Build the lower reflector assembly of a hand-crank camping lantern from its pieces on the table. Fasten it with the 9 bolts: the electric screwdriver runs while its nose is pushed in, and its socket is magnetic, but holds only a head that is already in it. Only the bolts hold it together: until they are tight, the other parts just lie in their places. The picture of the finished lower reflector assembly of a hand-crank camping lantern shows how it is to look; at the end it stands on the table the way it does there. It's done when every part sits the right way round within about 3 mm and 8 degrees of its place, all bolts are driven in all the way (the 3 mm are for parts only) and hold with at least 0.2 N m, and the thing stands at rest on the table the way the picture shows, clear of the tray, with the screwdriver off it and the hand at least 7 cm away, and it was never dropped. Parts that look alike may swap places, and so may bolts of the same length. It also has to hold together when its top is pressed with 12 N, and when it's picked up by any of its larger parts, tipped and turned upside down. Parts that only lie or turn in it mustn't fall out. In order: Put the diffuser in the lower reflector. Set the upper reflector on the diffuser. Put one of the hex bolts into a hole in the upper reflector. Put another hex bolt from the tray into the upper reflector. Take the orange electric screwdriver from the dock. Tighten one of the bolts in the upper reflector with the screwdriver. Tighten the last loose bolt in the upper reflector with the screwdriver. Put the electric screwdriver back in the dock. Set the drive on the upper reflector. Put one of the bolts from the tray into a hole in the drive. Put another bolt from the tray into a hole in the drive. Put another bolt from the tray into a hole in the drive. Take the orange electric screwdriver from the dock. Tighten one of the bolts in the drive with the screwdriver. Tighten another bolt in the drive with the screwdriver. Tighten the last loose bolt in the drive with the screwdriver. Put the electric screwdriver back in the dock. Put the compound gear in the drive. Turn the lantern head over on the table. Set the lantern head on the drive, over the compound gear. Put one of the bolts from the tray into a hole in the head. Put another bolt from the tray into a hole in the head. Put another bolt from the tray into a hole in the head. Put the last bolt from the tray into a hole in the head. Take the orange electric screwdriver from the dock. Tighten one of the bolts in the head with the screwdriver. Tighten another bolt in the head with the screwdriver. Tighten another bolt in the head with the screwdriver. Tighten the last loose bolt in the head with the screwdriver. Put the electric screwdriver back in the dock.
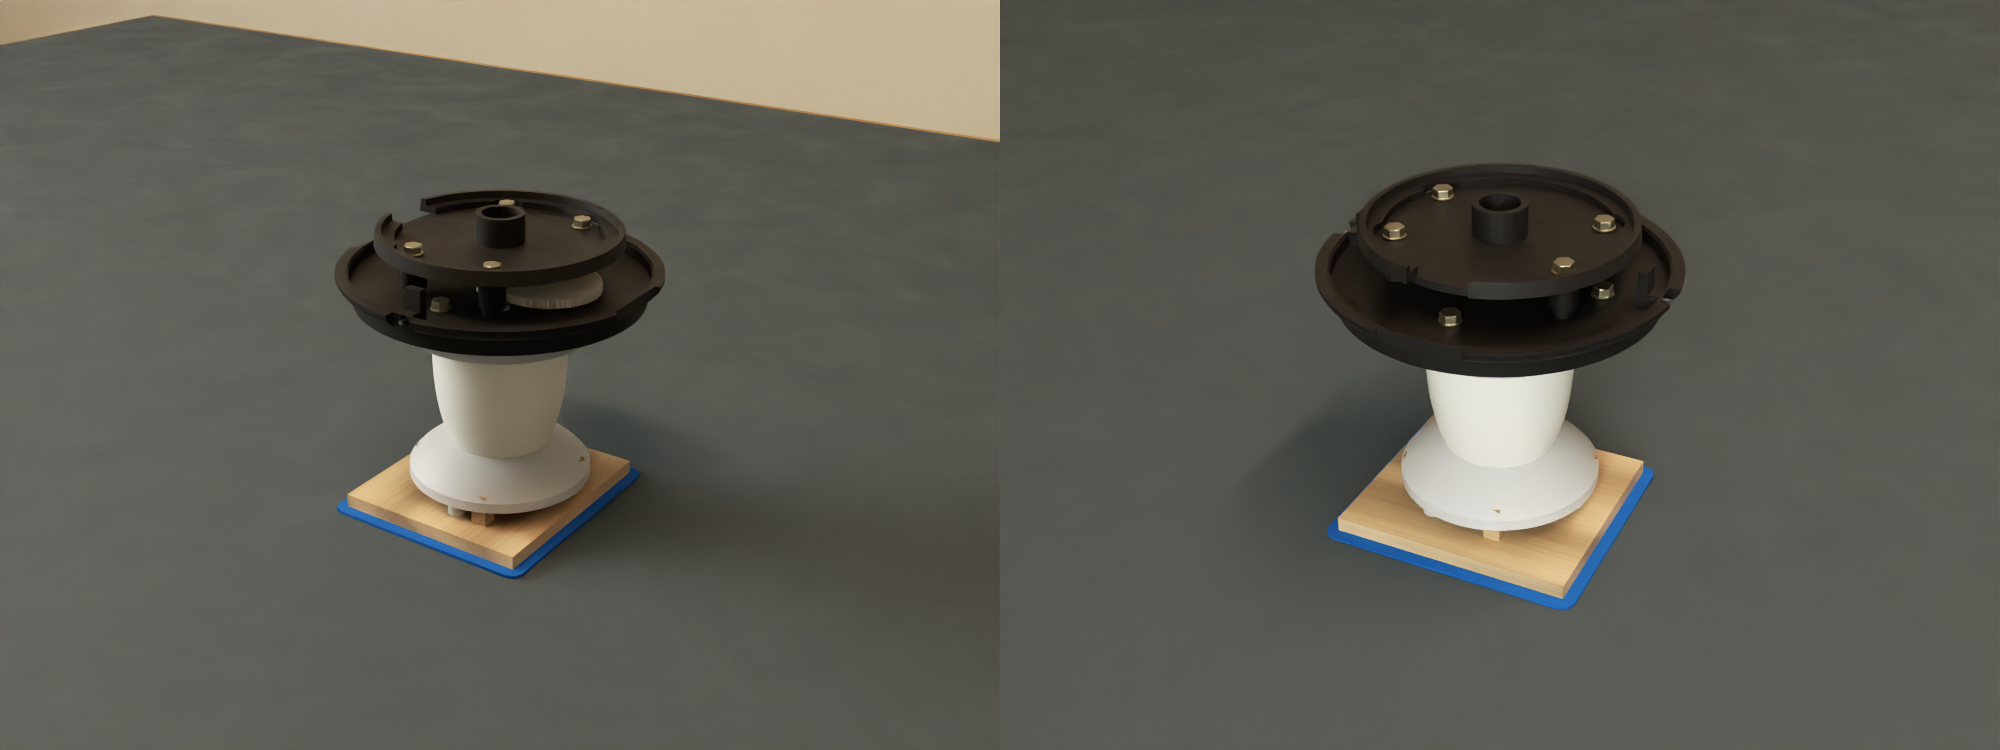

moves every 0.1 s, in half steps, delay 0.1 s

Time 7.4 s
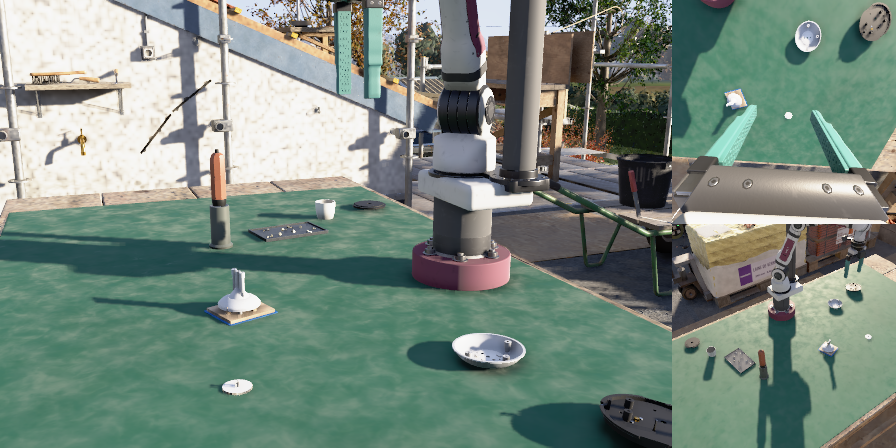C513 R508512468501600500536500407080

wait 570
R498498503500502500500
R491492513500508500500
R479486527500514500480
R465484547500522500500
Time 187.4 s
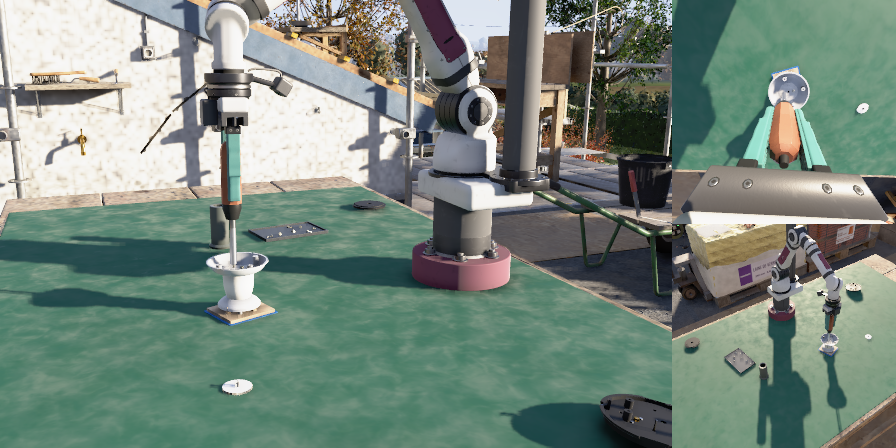C513 R462552510499600498533498406029

hold
hold
hold
hold
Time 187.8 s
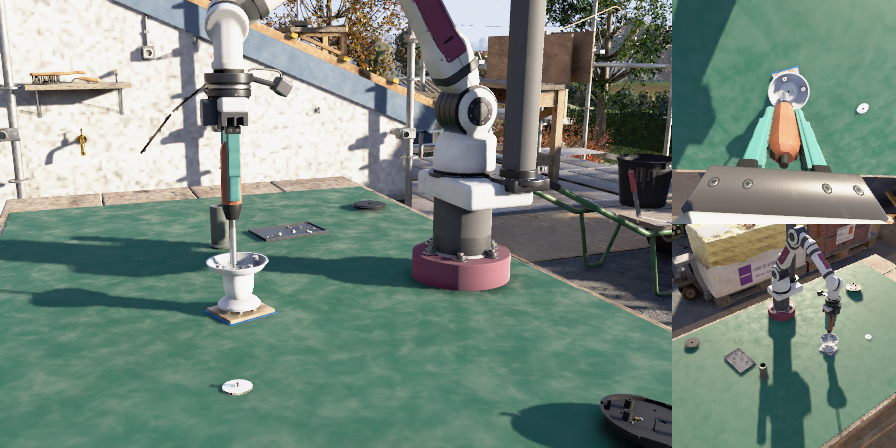C513 R462552510499600498533498406029

hold
hold
hold
hold
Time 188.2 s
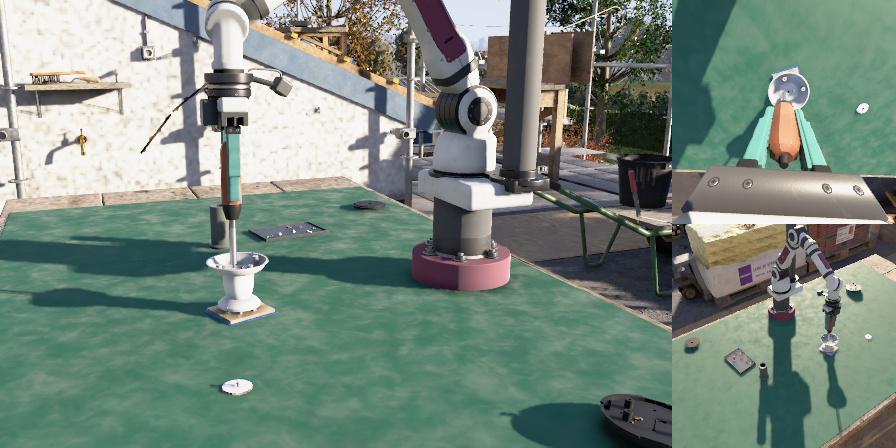C513 R462552510499600498533498406029

hold
hold
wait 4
R502500501502500501500
R503500499
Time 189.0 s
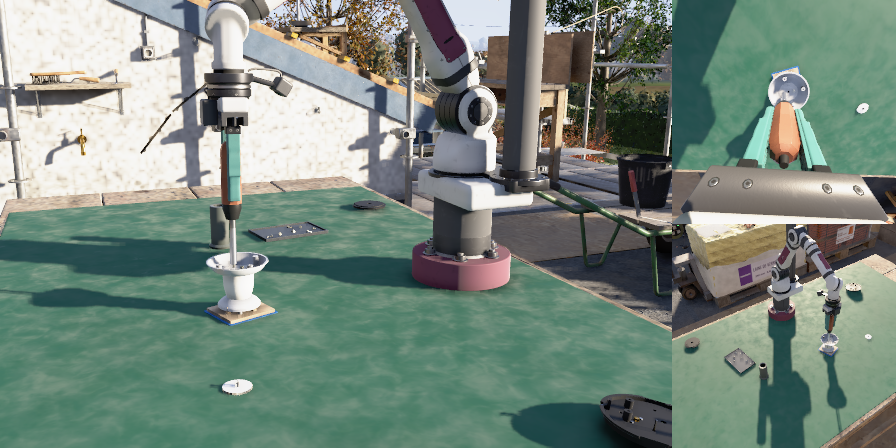C513 R462552510499600498533498406029

R503498499502500501500
hold
hold
hold
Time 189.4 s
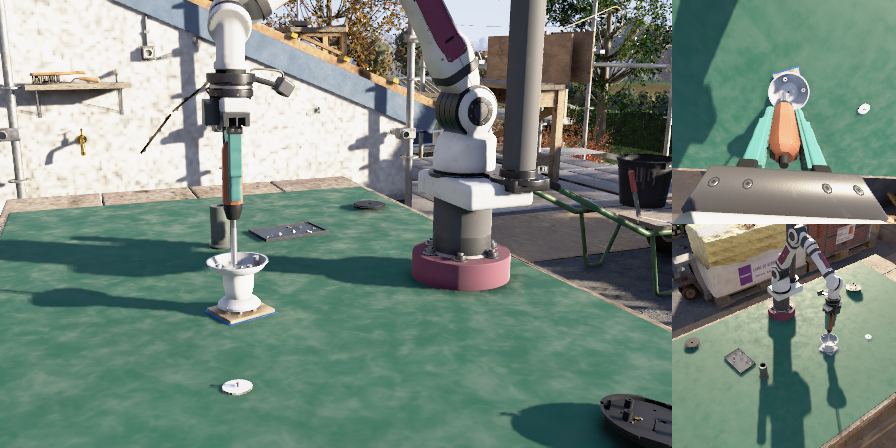C513 R462552510498600499533499406029

hold
hold
hold
hold
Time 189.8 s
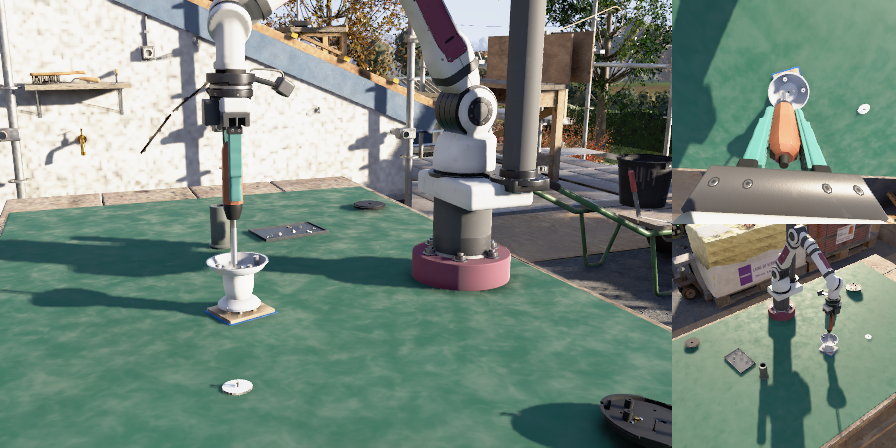C513 R462552510498600499533499406029

hold
hold
hold
hold
hold
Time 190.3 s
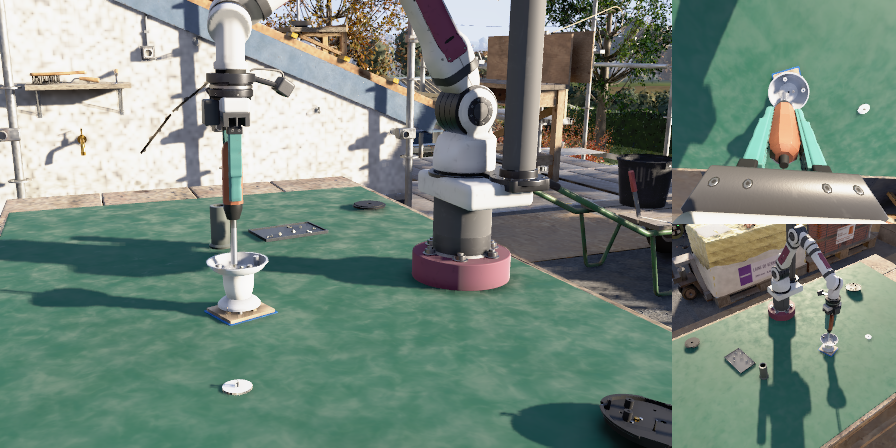C513 R462552510498600499533499406029

hold
hold
hold
hold
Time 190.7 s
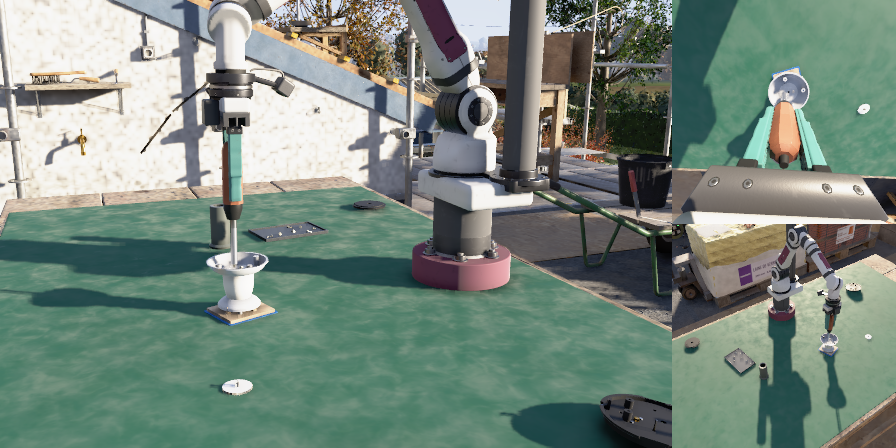C513 R462552510498600499533499406029

hold
hold
hold
hold
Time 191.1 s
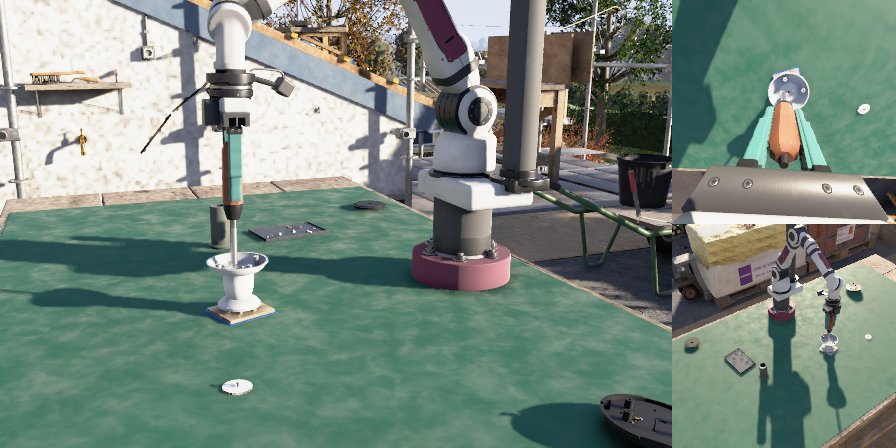C513 R462552510498600499533499406029

hold
hold
hold
hold
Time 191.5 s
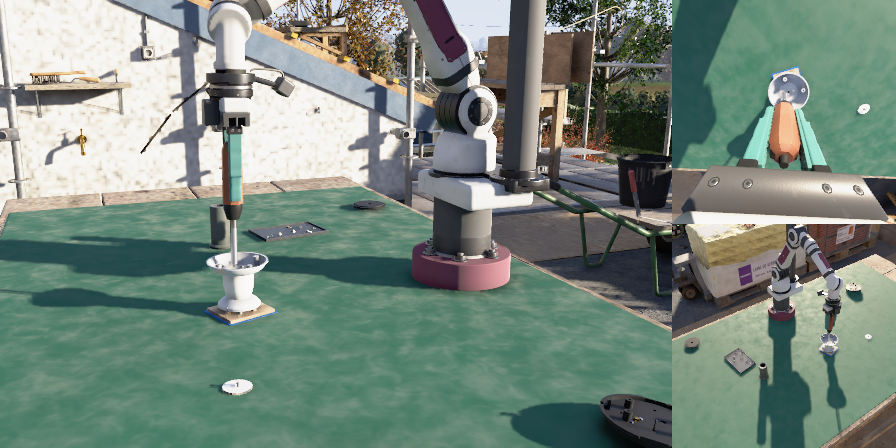C513 R462552510498600499533499406029

hold
hold
R500500500
R498504499
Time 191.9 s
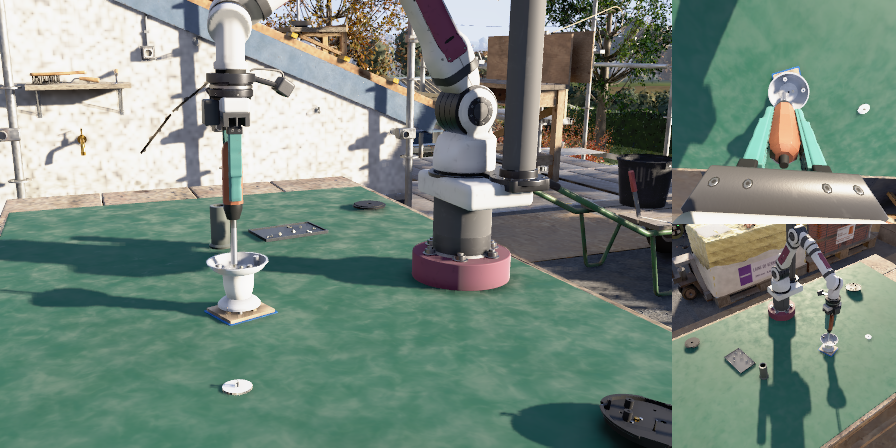C513 R462552510498600499533499406029

R499508497503500499500
R498512496
R498512496504500498500
hold
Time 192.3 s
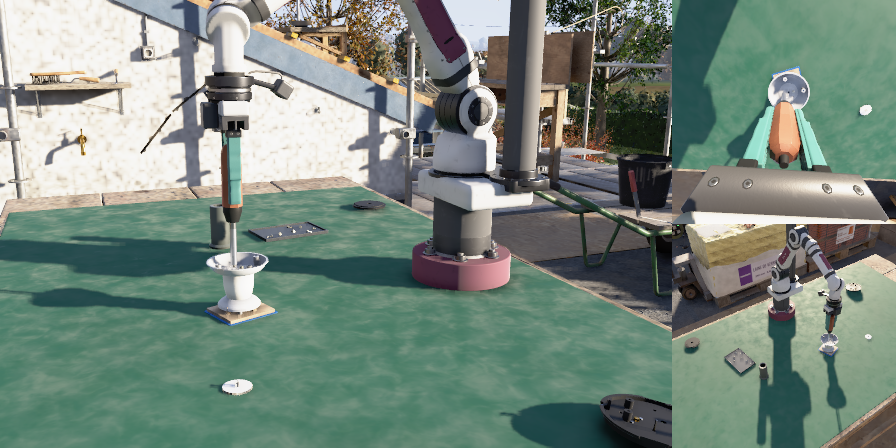C513 R462553509499600501533501406029

R499506497501500498500
R498506499
R500510500
hold
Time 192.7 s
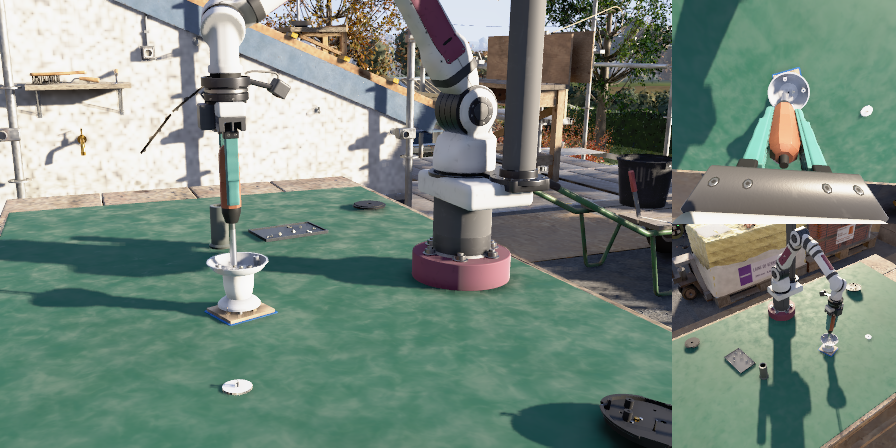C513 R462553509500600502533502406029

hold
hold
R500508500
hold
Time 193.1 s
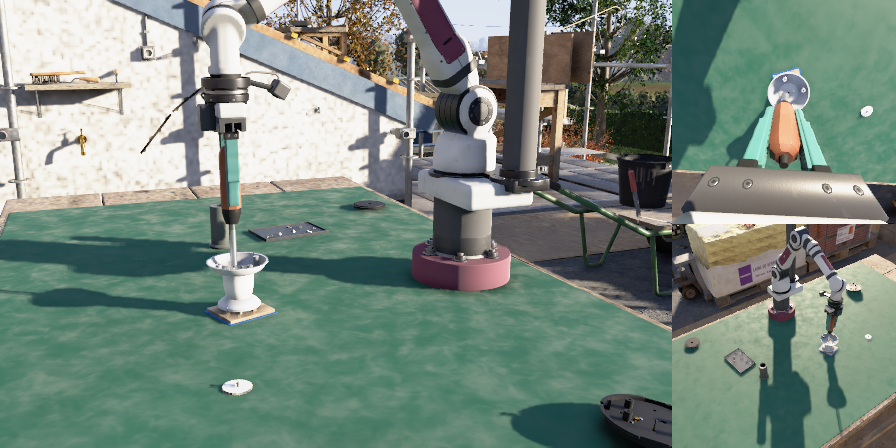C513 R462553509500600502533502406029

R500508500
hold
R500510500
hold
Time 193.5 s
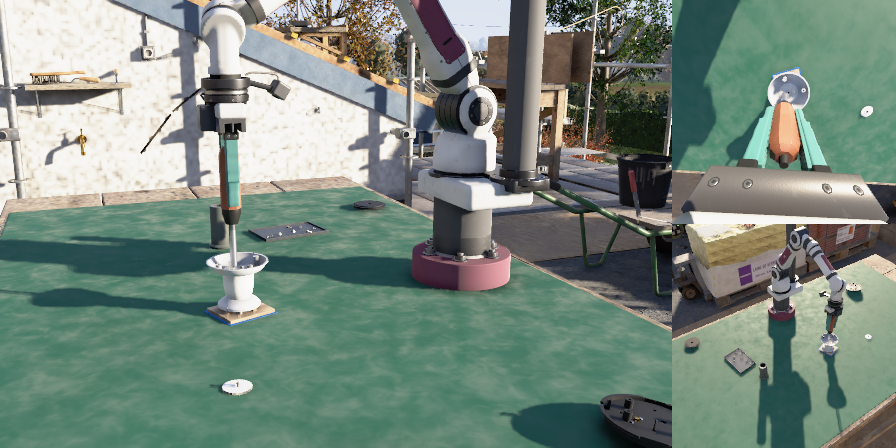C513 R462553509500600502533502406029

R500508500
hold
hold
R500508500
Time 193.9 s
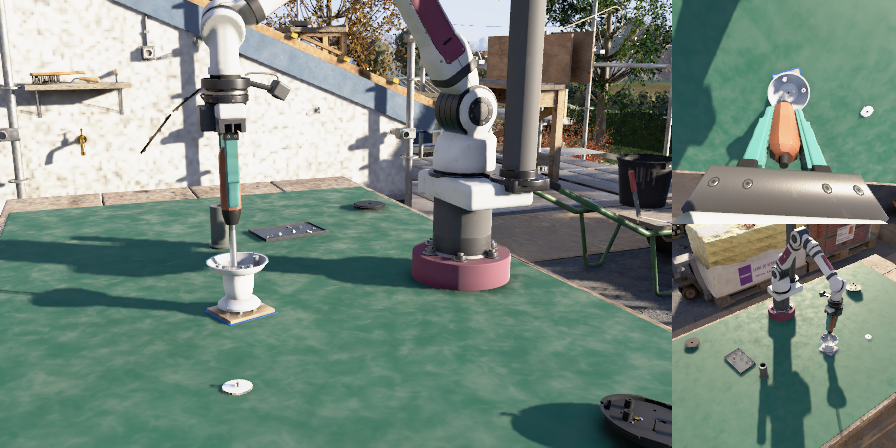C513 R462553509500600502533502406029

hold
R500510500
hold
R500508500
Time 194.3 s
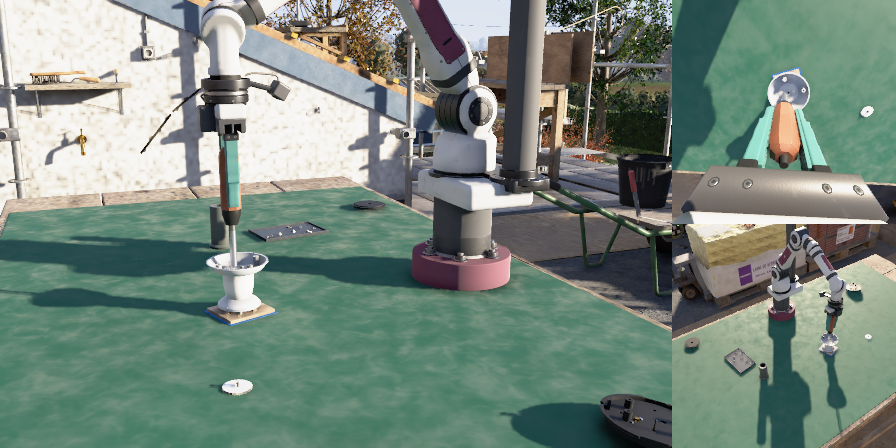C513 R462554509500600502533502406029

hold
hold
R500508500
hold
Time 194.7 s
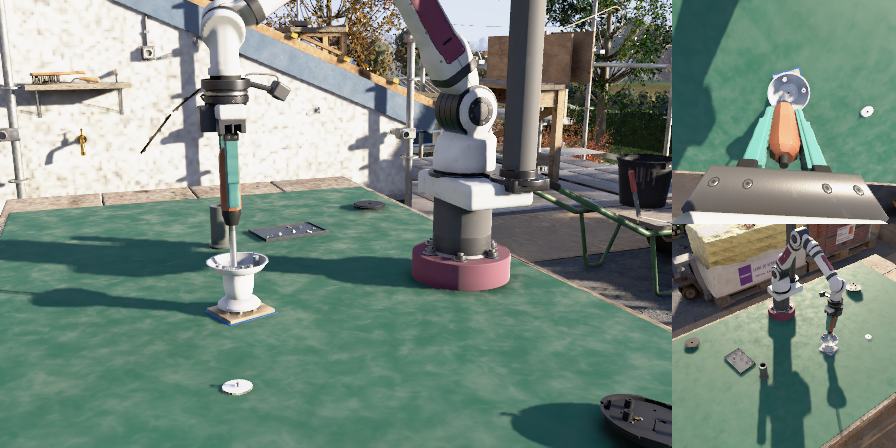C513 R462554509500600502533502406029

hold
R500508500
hold
R500508500
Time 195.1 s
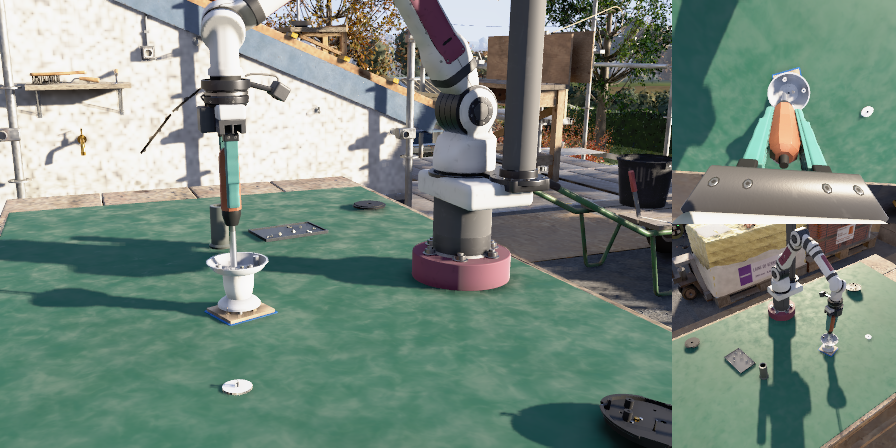C513 R462554509500600502533502406029

hold
R500508500
hold
R500508500
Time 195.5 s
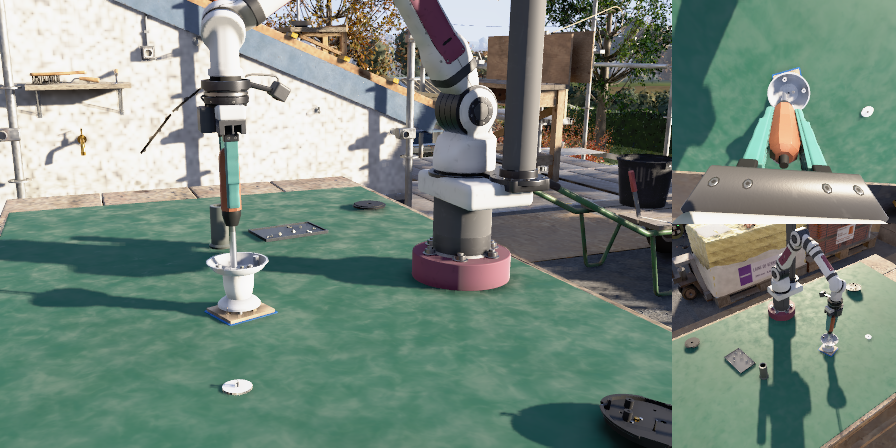C513 R462554509500600502534502406029

hold
hold
hold
R500510500
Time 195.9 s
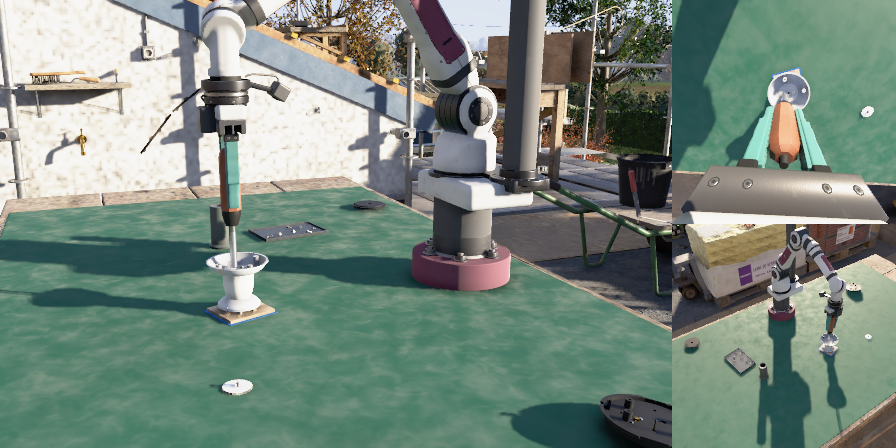C513 R462554509500600502533502406029

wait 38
R501506498502500501500
R502500494507500505500
R505496486514500507500
R508500478523498509500
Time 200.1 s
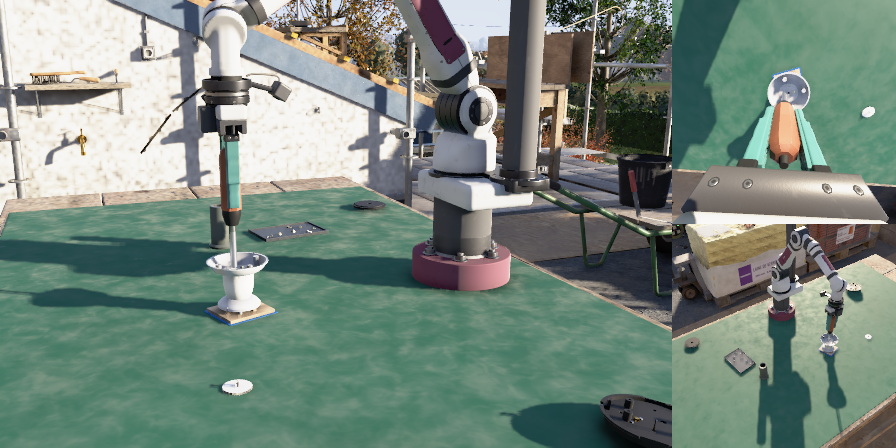C513 R462553508498600506533506406029

R510506475528498512500
R512508472531500514500
R512510469533500513500
R512512469533500513500
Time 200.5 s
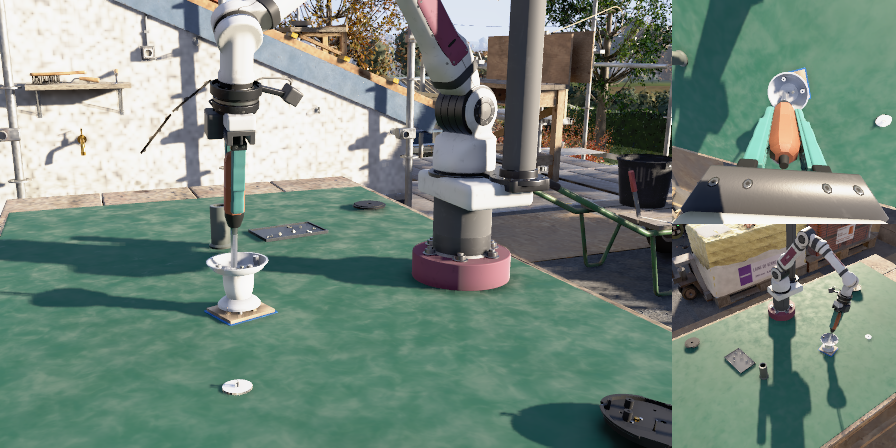C513 R464554502489595529532531410029

R511512474526500511500
R509508480515500506500
R506502485
R504494491
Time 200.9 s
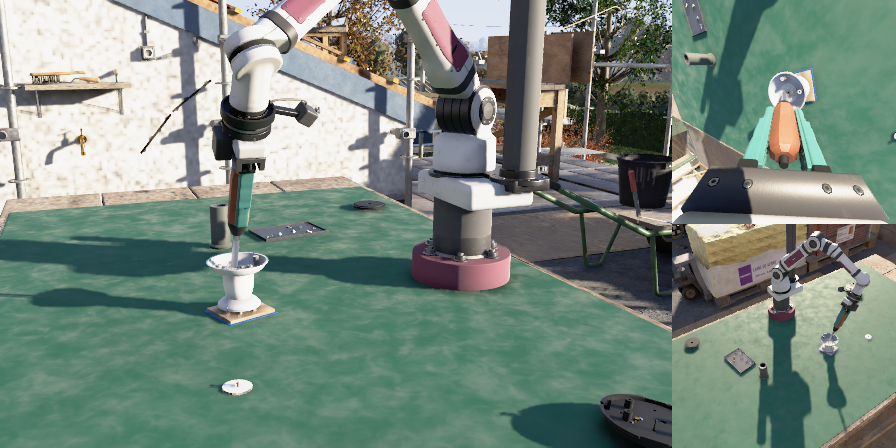C513 R466556497483588545529548417029

R501488496496500499500
R500484500496500499500
R499480504492502497500
R499476512482506495500
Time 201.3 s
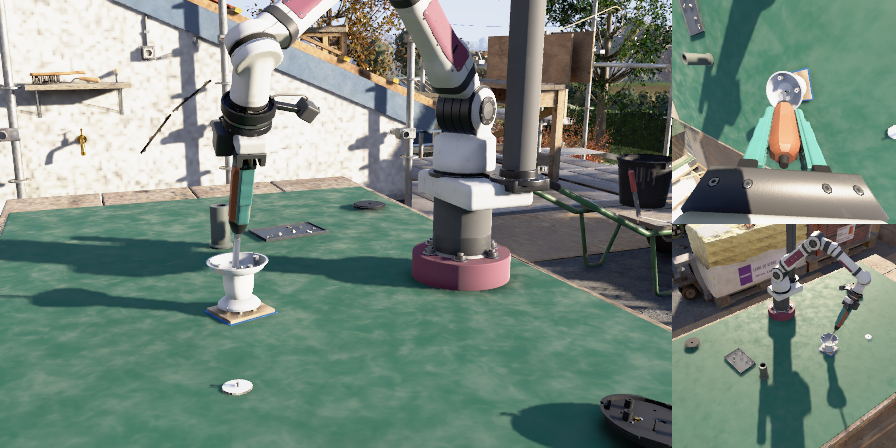C513 R467553496484589542530545416029

R498472520470510491500
R496474531459514486500
R495480533454514485500
R495488528459512489500
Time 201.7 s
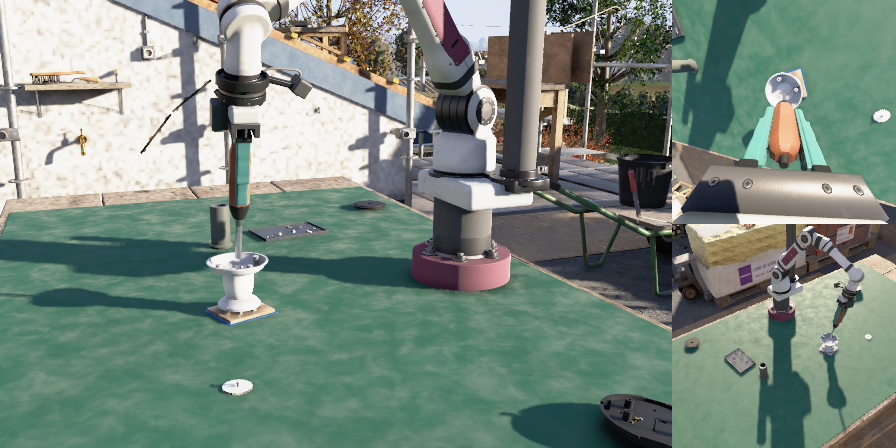C513 R466548501494598519525520405028

R496494519471510492500
R496500512485506494500
R498502506494502498500
hold
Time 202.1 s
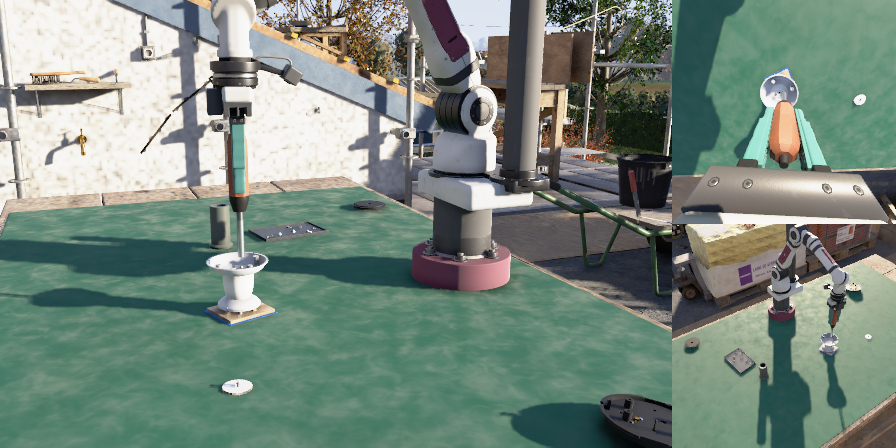C513 R465548505500600500520500402029

hold
hold
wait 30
R500498500500502500500
R500500500500512500500
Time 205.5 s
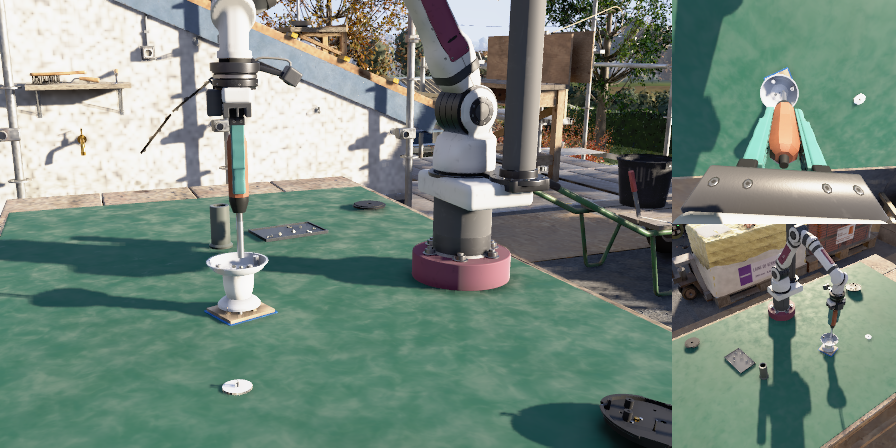C513 R465548505499600500520500402029

R500504500500522500500
R499506502500530500500
R499506502500532500500
R500506500500532500500
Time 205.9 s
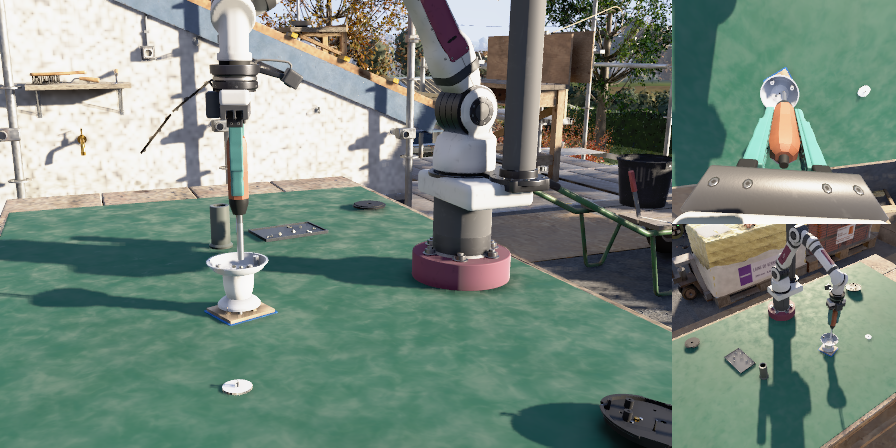C513 R465549505499600500502500400029

R500506500500532500500
R500504500498522499500
hold
R499498502500502500500
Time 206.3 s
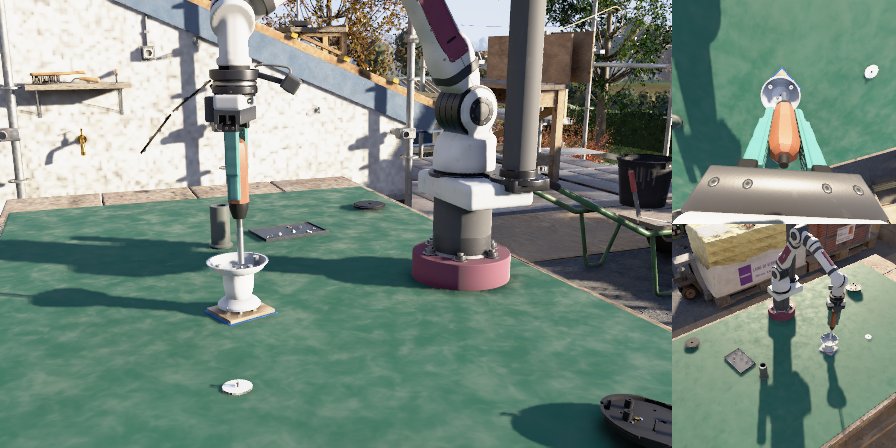C513 R465550505500600500484500401029

hold
R500498500
hold
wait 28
R499500502497500501500
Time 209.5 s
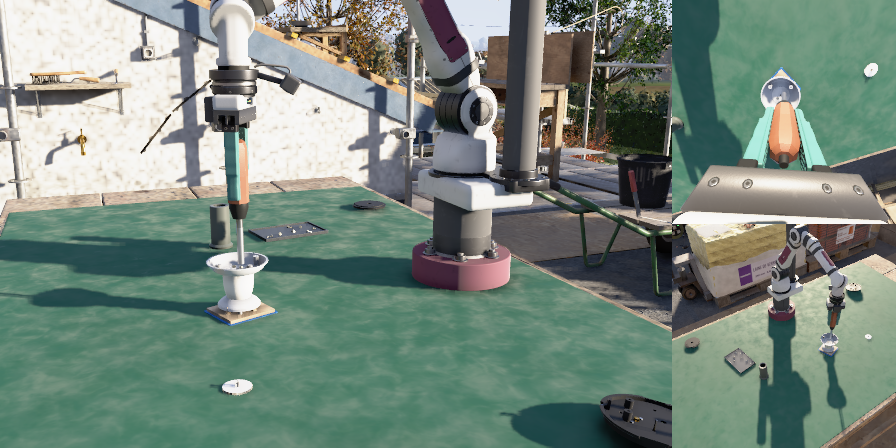C513 R465550505500600500484500401029

R501502503496500502500
R502502501
R500502500
R500502500
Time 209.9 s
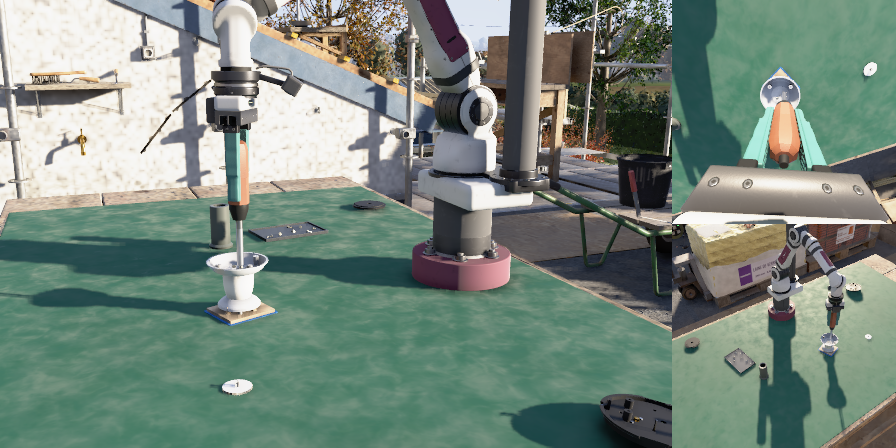C513 R465551505499600498484498401029

R500502500
hold
hold
hold
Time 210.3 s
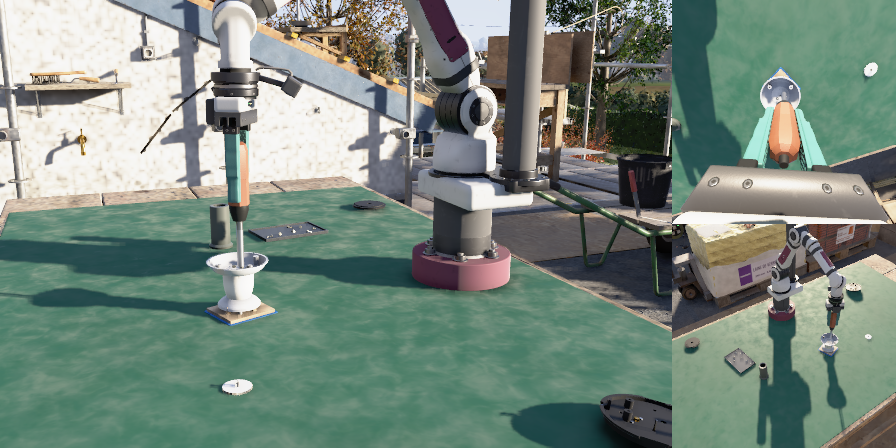C513 R465551505499600498484498401029

R503502499502500501500
hold
R503502499501500503500
R501502498
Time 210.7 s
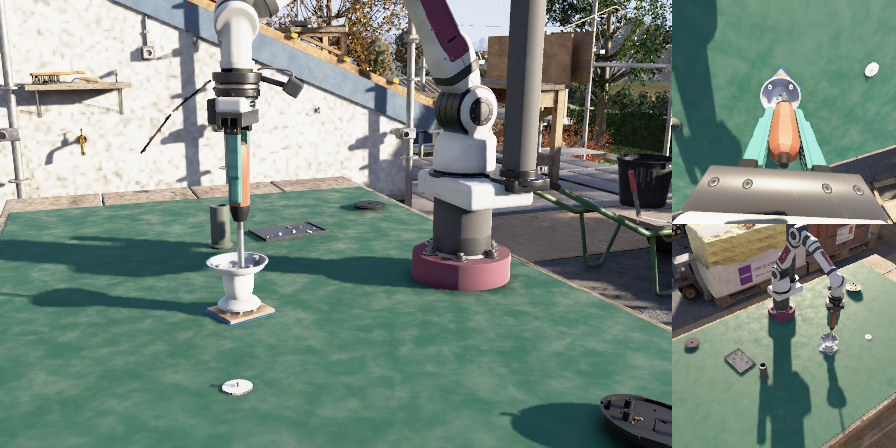C513 R466551505498600499484499401029

hold
hold
R500504500
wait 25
R499502497501500498500
